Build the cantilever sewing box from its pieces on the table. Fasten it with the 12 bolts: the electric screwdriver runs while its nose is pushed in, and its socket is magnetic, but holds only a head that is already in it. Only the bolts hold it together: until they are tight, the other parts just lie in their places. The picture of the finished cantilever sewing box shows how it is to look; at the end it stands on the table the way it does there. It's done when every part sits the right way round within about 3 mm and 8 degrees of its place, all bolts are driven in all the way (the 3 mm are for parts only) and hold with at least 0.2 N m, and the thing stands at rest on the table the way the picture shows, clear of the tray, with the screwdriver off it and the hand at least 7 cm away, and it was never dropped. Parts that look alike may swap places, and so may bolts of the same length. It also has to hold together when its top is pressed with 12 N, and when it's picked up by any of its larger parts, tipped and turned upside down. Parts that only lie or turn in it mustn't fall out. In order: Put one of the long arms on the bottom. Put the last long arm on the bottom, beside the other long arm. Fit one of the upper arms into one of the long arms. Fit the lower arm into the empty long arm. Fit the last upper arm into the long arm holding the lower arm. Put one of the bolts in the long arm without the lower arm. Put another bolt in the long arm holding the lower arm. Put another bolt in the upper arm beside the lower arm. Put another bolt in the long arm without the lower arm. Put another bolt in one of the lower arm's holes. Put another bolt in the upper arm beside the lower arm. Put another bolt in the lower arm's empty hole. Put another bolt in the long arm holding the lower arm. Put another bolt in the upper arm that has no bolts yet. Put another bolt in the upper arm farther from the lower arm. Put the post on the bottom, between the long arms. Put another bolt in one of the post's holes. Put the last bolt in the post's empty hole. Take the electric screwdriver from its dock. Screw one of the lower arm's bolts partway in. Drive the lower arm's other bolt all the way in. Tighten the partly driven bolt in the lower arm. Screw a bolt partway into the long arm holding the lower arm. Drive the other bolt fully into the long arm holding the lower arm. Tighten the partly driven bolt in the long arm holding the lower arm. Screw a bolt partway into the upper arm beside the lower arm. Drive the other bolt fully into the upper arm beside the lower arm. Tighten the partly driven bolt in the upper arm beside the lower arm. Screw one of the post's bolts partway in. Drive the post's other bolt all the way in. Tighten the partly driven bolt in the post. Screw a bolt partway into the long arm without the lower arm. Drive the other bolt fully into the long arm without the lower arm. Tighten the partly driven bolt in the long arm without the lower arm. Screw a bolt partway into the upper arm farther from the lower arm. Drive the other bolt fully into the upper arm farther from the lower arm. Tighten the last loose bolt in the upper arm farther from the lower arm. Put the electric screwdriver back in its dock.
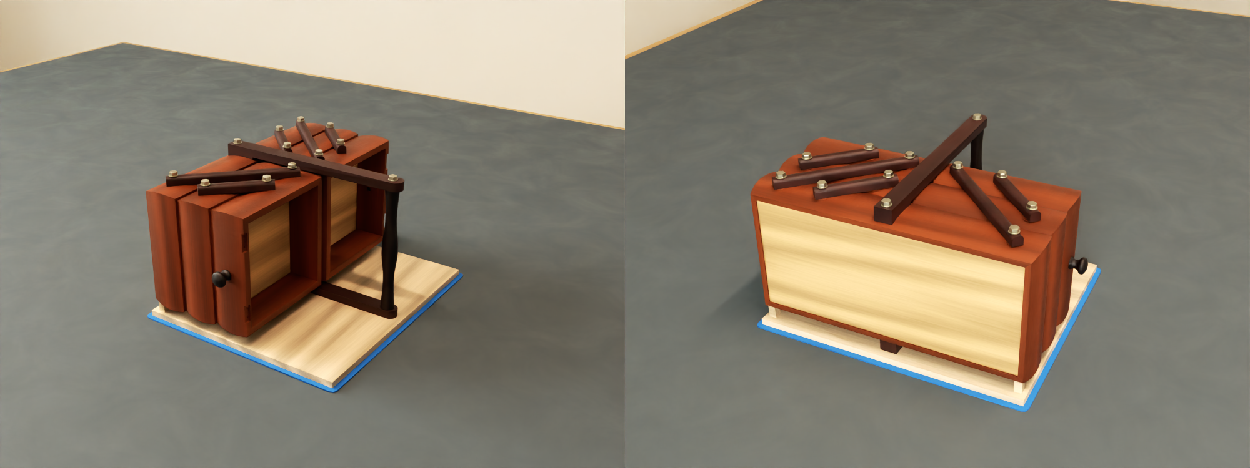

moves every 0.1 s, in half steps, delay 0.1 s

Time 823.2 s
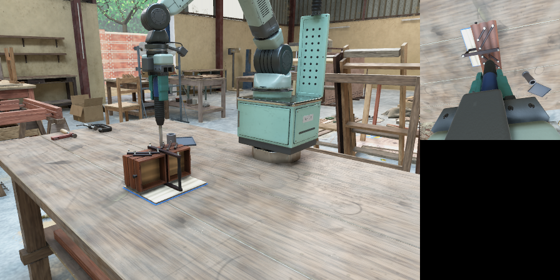C515 R462529486500600500428500570031e524426517

hold
hold
R500508500
hold
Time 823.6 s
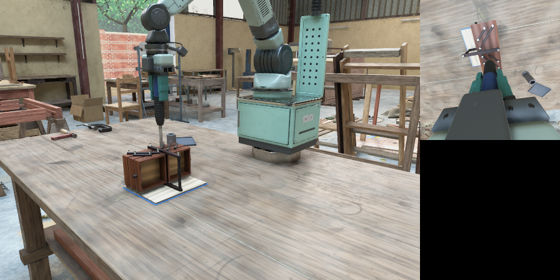C515 R462529486500600500428500570031e524426517

hold
hold
hold
hold
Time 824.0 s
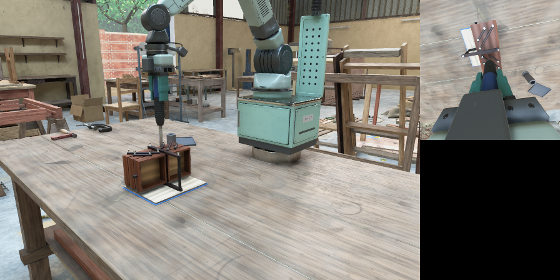C515 R462529486500600500428500570031e524427517

hold
hold
R500508500
hold
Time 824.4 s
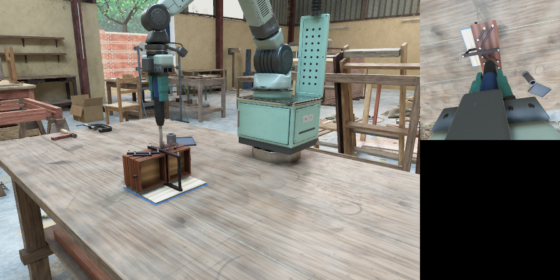C515 R462529486500600500428500570031e524427517

hold
hold
hold
hold
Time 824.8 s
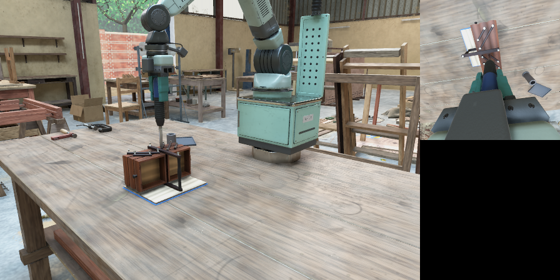C515 R462529486500600500428500570031e524427517

hold
hold
R500508500
hold
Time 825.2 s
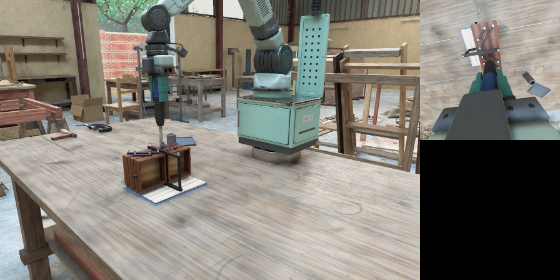C515 R462529486500600500428500569031e524427517

R500506500
R500500500
R500496500
R500496500
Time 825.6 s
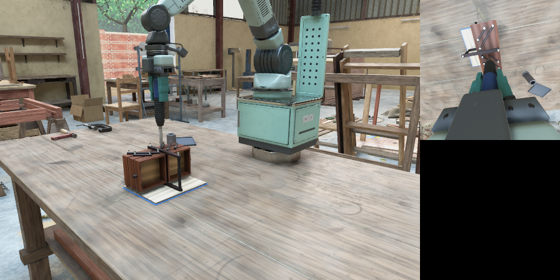C515 R462529486500600500428500570031e524427517

hold
hold
hold
hold
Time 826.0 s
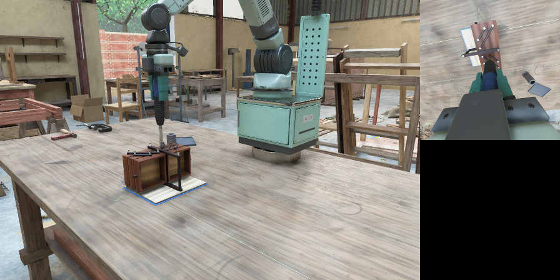C515 R462529486500600500428500570031e524426517

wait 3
R500496500
R500492500
hold
R500490500
hold
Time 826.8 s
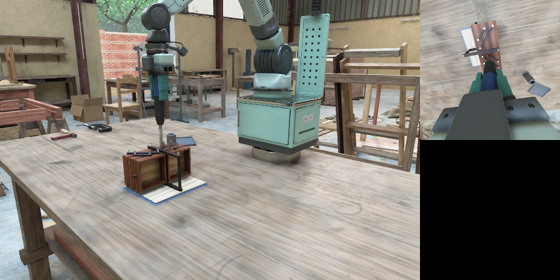C515 R462528486500600500428500570031e524426517

hold
hold
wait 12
R499492502
R499484506
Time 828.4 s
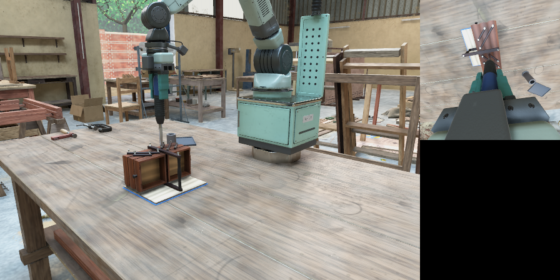C515 R462528486500600500429500570031e524426517

R500482518
R500490533
R499496539
R500498535
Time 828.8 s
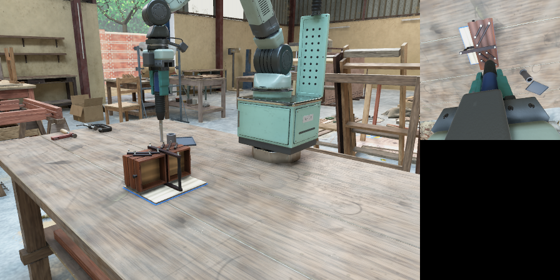C515 R462525491500600500429500570031e525424520

R501500529
R499502523
R499504515
R501506506
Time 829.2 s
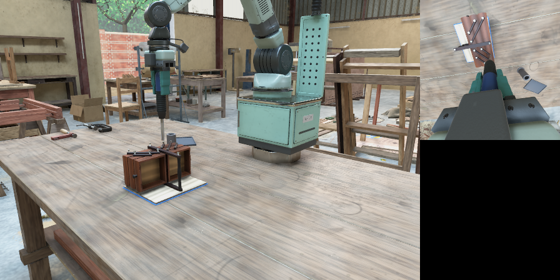C515 R462526497500600500429500570031e525423523

R500506502
R500504500
R500502498
hold
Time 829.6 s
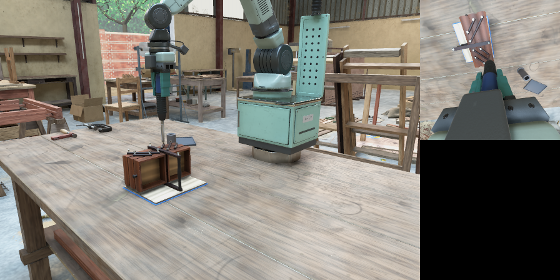C515 R462527497500600500429500570031e525423523

hold
hold
hold
hold
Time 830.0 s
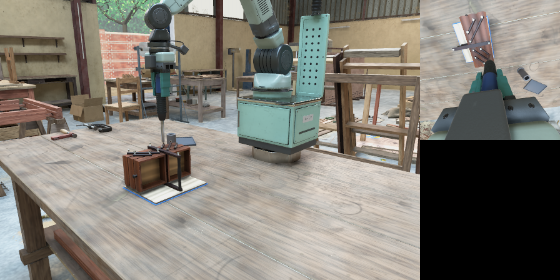C515 R462527497500600500429500570031e525423523

hold
hold
R502500500
hold
R502500501
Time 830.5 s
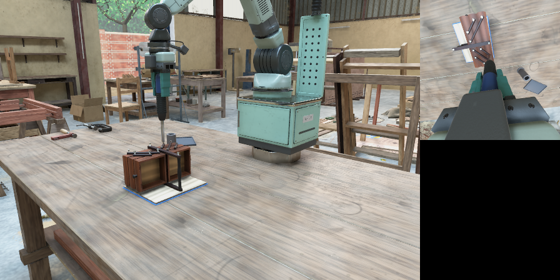C515 R462527497500600500429500570031e525423523

R501500504
R499500504
R497498503
R496498499
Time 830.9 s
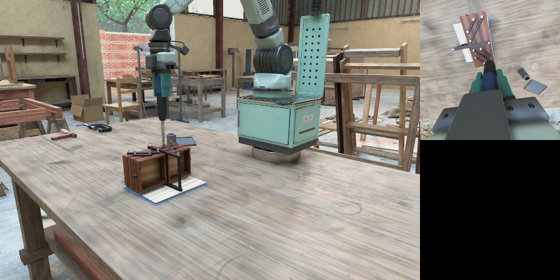C515 R462527498499600499428500570031e525423523

R495498497
R499500496
R501500498
R502500500
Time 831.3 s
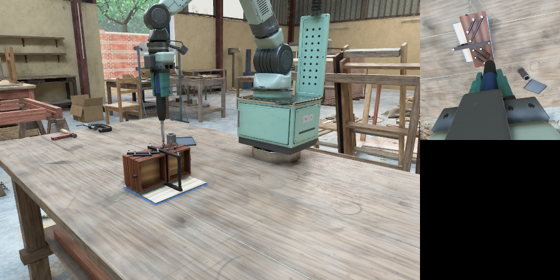C515 R462527497500600500429500570031e524423522

hold
hold
hold
R498500500
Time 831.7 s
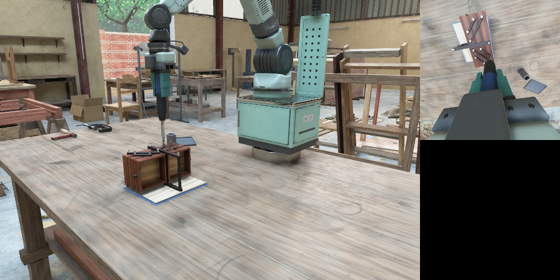C515 R462527497500600500429500570031e525423523

hold
hold
R500500500
hold
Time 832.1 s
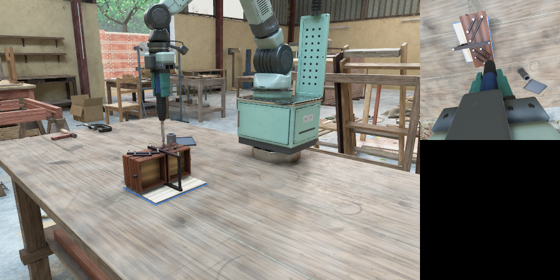C515 R462527497500600500428500570031e525423523

hold
hold
R500502500
R500504500
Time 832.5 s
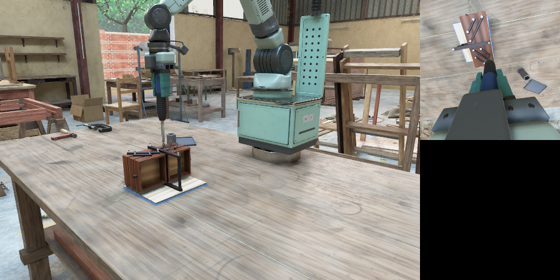C515 R462527497500600500429500570031e525423523

R500508500
R500510500
hold
hold
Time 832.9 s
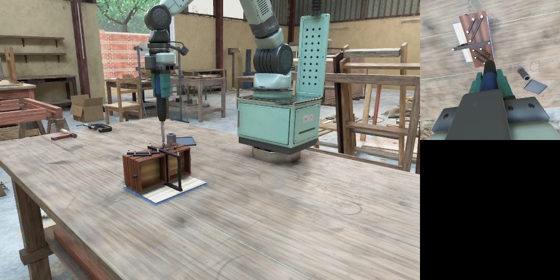C515 R462528497500600500429500570031e524423522

hold
R500506500
hold
hold
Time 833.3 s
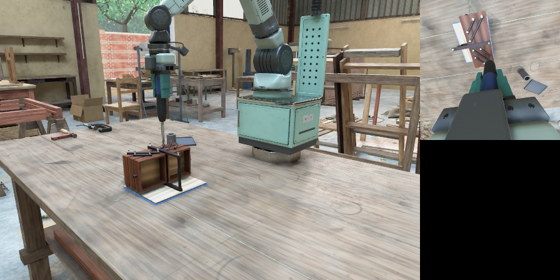C515 R462528497500600500429500570031e524423522

hold
hold
hold
hold
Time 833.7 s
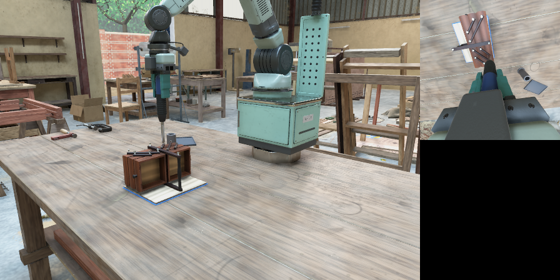C515 R462528497500600500429500570031e524423522

R500506500
R500508500
hold
hold
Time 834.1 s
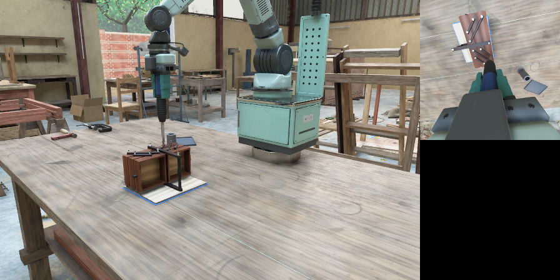C515 R462528497500600500429500570031e524424522

hold
R500506500
hold
R500508500
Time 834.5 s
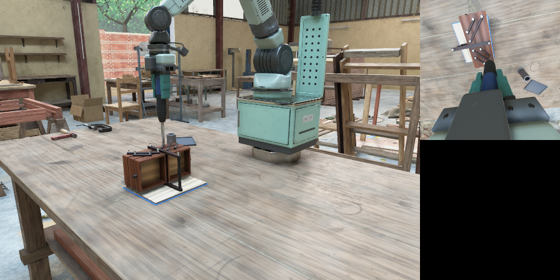C515 R462529497500600500428500570031e524424522

hold
hold
R500506500
hold
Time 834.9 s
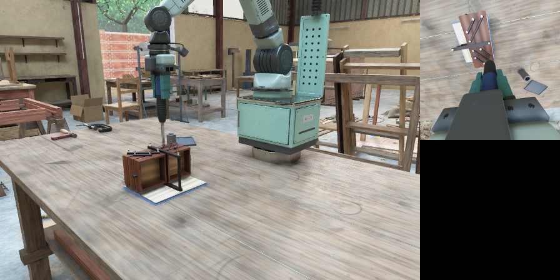C515 R462529497500600500428500570031e524424522

hold
hold
R500508500
hold
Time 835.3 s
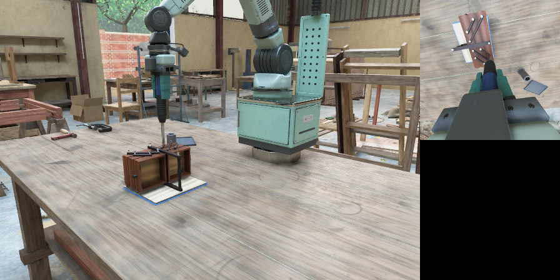C515 R462529497500600500428500570031e524424522

hold
hold
hold
hold
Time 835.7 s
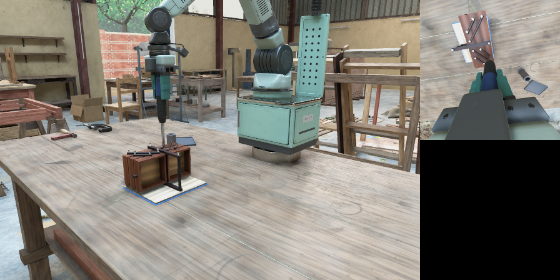C515 R462529497500600500428500570031e524424522

hold
R500506500
R500508500
hold
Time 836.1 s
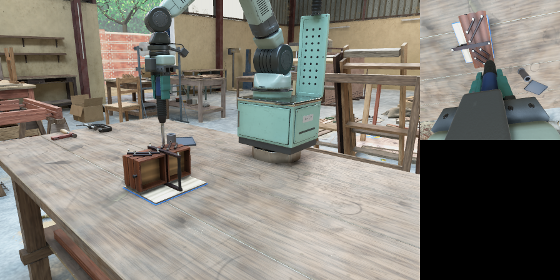C515 R462529497500600500428500570031e524424522

hold
R500506500
hold
hold
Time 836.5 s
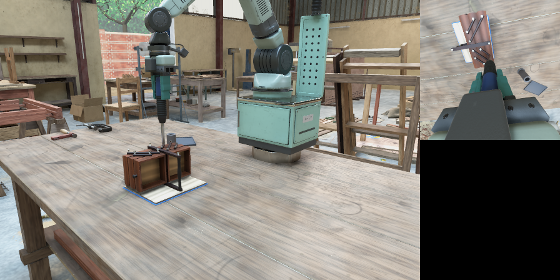C515 R462529497500600500428500569031e524424522

hold
hold
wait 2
R500500500
R500496500
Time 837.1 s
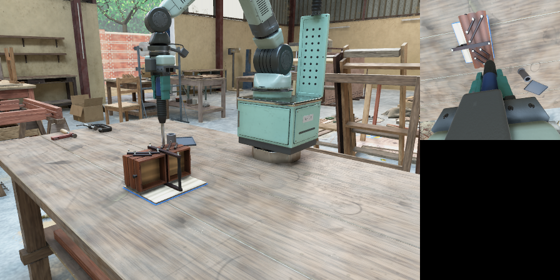C515 R462529497500600500428500570031e524424522

R500498500
R500500500
hold
hold
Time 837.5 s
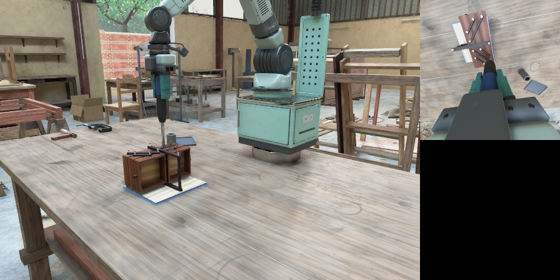C515 R462529497500600500428500570031e524424522

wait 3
R500498500
R500496500
R500494500
R500492500
hold
hold
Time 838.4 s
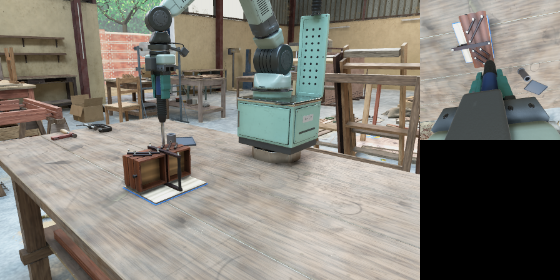C515 R462529497500600500428500570031e524423522

R500494500
hold
hold
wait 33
R498494499
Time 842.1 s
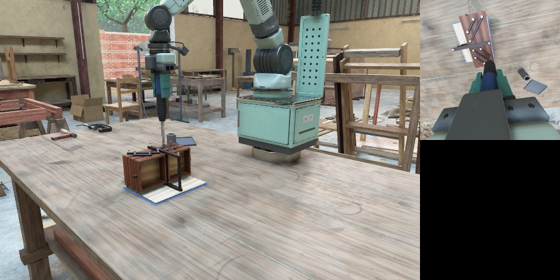C515 R462528497500600500429500570031e525423523

R497484495
R488480486
R479486472
R471494464
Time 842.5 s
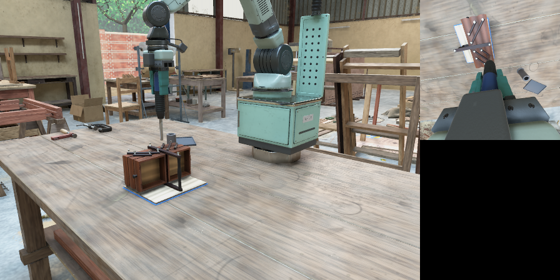C515 R460525495500600500429500570031e525423522

R473496465
R476496471
R480498476
R483498481
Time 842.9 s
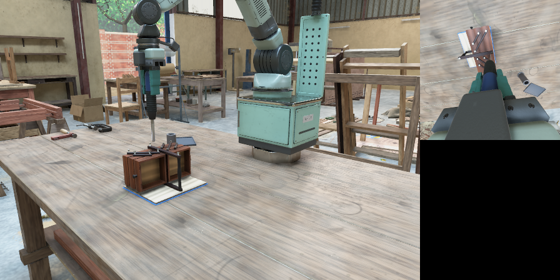C515 R455525488500600500428500570031e521427518

R489496488
R492496492
hold
hold
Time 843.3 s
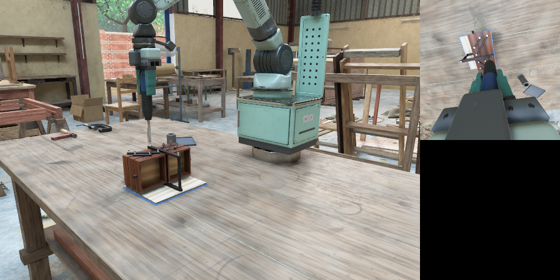C515 R453525486500600500428500570031e519429517

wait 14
R500498502
R499500504
R498500509
R500500510
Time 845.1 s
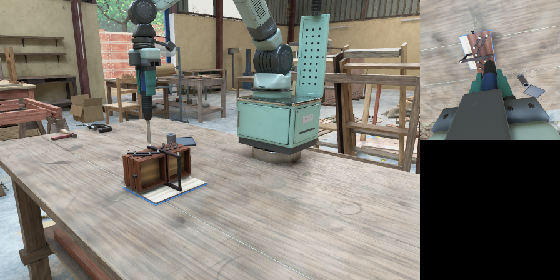C515 R452525486500600500428500570031e519429517

R500500510
R498502509
R498500509
R500500508
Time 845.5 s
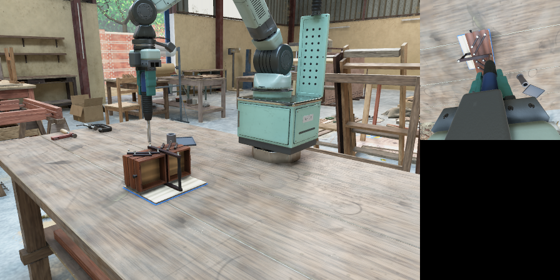C515 R452525488500600500428500570031e519429518

R500500508
R499500504
R498500500
R500502500
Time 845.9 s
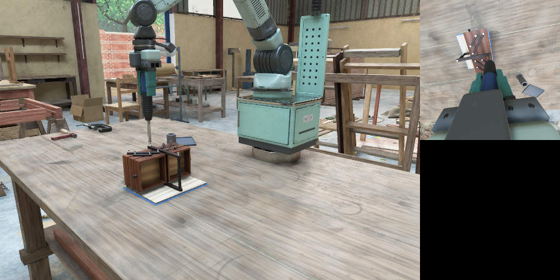C515 R452526490500600500428500570031e519429518

hold
R502500500
R500500498
hold
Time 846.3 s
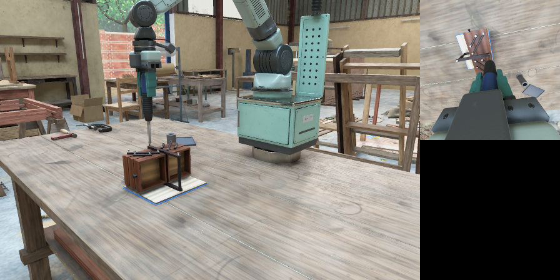C515 R452526490500600500428500570031e518429518

R500502500
hold
R500498500
hold
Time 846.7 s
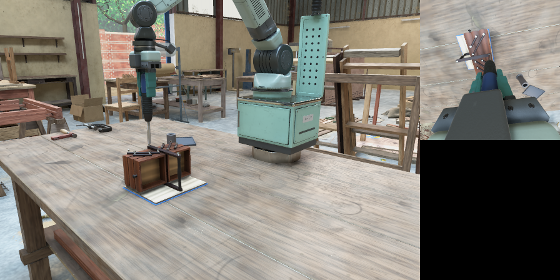C515 R452526489499600499428500570031e518429518

R500498500
hold
hold
hold
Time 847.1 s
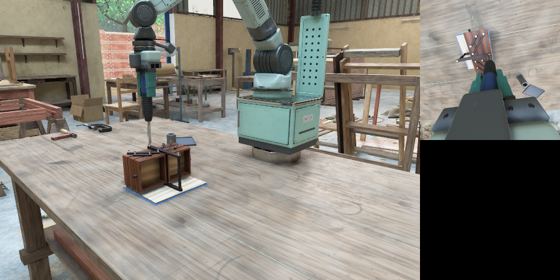C515 R452526490500600499428500570031e518429518

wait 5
R500500502
hold
hold
R500502500
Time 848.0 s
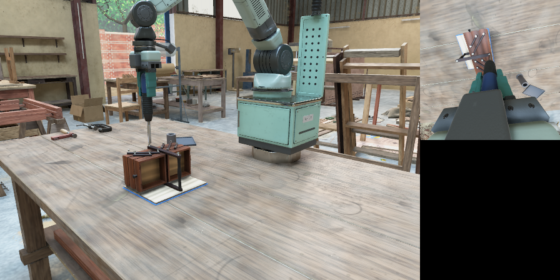C515 R452526490500600499428500570031e518429518

hold
hold
hold
hold
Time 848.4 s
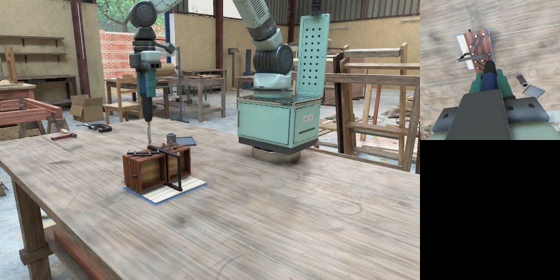C515 R452526490500600499428500570031e518429518

hold
hold
R500500500
R500500498
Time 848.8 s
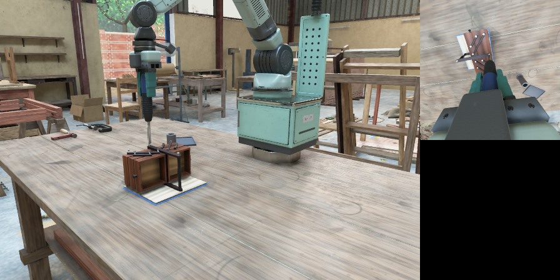C515 R452526490500600499428500570031e518429518

R501500496
R503500497
R506500499
R505500503
